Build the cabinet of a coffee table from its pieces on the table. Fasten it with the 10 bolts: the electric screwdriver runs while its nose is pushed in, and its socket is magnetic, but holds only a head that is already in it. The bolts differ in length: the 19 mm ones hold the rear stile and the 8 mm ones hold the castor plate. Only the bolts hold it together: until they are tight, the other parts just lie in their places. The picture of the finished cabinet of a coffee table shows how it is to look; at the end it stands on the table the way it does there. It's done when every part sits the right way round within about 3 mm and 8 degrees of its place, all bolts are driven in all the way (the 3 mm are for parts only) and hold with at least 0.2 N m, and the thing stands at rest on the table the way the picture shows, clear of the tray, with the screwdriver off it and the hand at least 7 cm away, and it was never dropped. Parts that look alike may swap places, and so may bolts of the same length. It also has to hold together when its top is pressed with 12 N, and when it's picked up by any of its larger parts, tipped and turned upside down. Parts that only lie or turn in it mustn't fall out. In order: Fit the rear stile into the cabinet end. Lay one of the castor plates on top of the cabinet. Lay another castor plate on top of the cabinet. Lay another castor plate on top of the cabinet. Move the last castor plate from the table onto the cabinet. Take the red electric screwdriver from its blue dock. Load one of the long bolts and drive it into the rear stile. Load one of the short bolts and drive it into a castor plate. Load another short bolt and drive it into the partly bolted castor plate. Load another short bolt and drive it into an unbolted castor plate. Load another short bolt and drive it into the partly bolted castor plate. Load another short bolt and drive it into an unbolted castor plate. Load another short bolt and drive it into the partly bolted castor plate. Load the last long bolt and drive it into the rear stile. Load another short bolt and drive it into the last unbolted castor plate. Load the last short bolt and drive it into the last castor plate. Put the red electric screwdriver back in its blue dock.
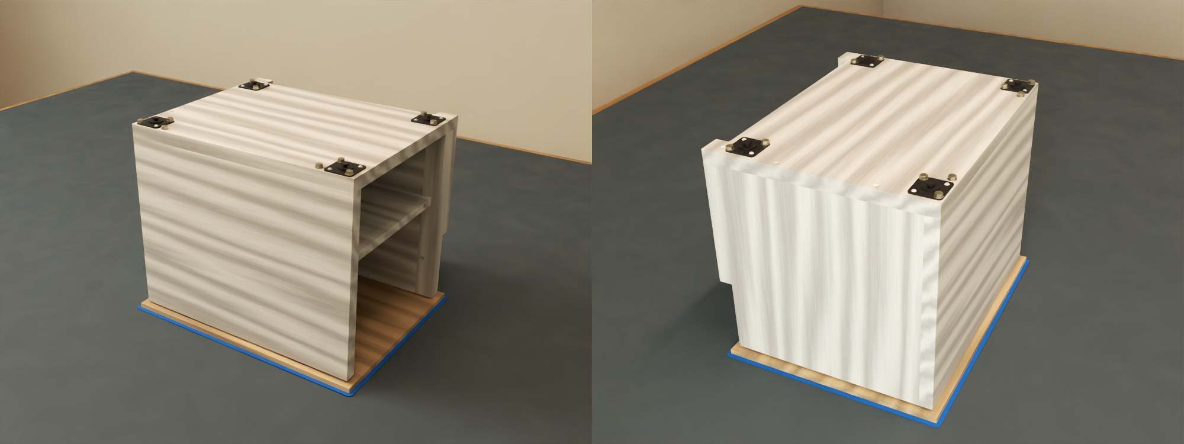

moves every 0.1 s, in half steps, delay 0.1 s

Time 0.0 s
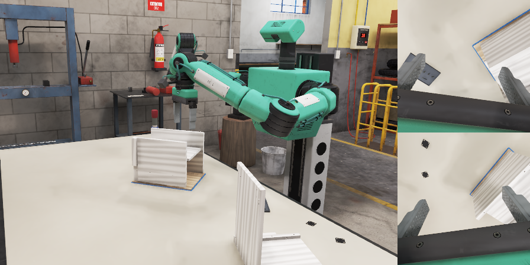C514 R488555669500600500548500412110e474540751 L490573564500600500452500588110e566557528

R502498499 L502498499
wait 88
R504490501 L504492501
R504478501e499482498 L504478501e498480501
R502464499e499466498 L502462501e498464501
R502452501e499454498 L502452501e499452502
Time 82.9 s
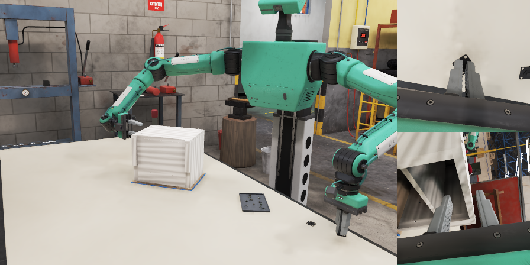C514 R441594631577501436501400499036e447535720 L609636492500600500448500585005e681545540

R496498507 L493494511500504500500
R492500515499498502500 L482490518500508500500
R492504523497498509500e502510512 L470484530500514500500
R498508534491498519496 L456476541500518500500e483494493
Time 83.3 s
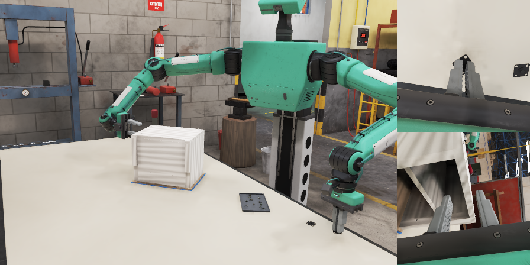C514 R440594633578503437504400500036e448535721 L605634495500600500453500588005e680546540

R506512546487498533500e507494544 L442468551500524500500
R516516554481494548500 L433464556500528500500
R531526560476490560500 L431466563500530500500
R542528560475484568500 L428464564500530500500
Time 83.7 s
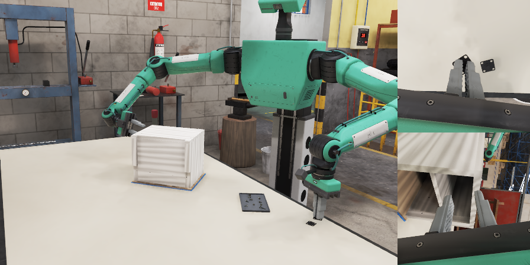C514 R443599644577519439535408515032e450532734 L591628507500600500471500596005e675544538

R550528562474480573500 L426462565500530500500
R553530563474474573500 L426462566500530500500
R549532564475470570500 L426462566501530502500
R547534563477464570500 L426464565501530502500e439498485
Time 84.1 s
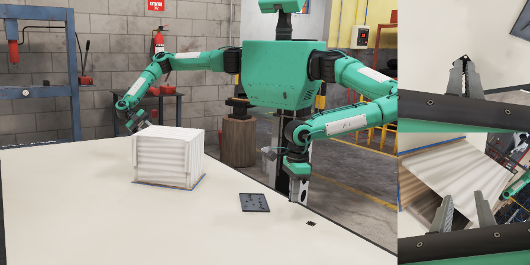C514 R453606658569547445571442540032e456527753 L575620521500600499493501600005e665544535

R547532565479460569500 L428466564500530500500
R548530567481456567500 L430466565500530500500
R548528567484452563500 L429464568500530500500
R546530568487448560500 L428466566500530500500
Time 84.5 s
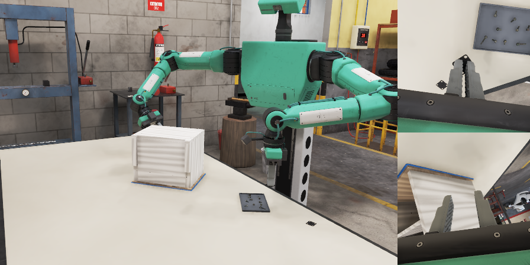C514 R463613672555571456571488570032e465526769 L559613534500600499516501599005e651544533

R546530568491444559500 L425466563500530500500e419492495
R545528566494442556500 L427466562501530502500
R545528566497438553500 L428464564501530502500
R546528568501436550500e539500538 L428464564500530500500
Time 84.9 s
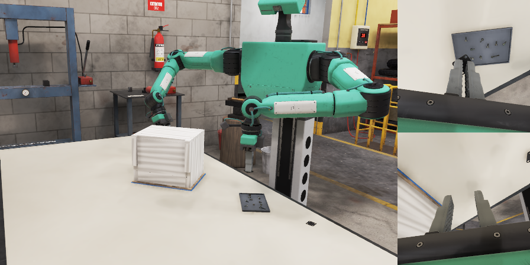C514 R472619686537588472533516593032e474525780 L542605548499600499538501593005e634543532

R544528570504434547500 L429466562500530500500e414486512
R544526570507434544500e532496528 L429464562500530500500
R543526564510434541500 L431462563501530502500
R541526559513438536500 L431464563501530502500e417486523
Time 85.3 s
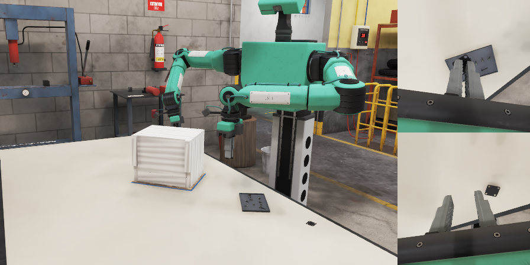C514 R481626701516598489480515597032e482524786 L526598561500600500558500582005e616540535

R534524548513448528500 L426462560501530502500
R526528538510460520500 L425466563500530500500
R516528524508474512500 L428468566500530500500
R513522515505484509500 L429466568501530502500
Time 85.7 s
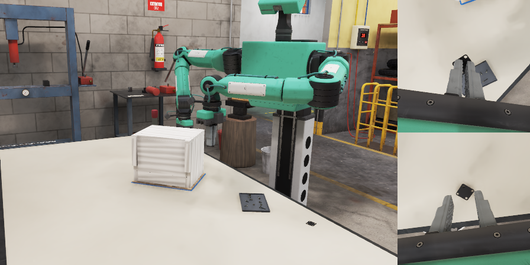C514 R486632709502600499450502586032e480522785 L510591575500600500575500567005e597537542

R508514506 L436468564499528502500e423478542
R505506503e485498486 L444474555499526502500
R502502499 L455486543500522500500
L466498531500516500500
